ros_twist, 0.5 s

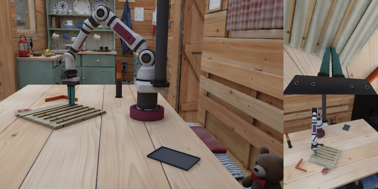R 384 -155 795, 1 0 -100, 92 -39 1, 5. Camera 188 1221 1149, -13 -97 -22, -99 12 2

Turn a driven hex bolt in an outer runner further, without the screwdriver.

twist: {linear: {x: 0.001, y: 0.001, z: -0.011}, angular: {x: 0.00, y: 0.00, z: 0.09}}
gripper: {position: 0.000}
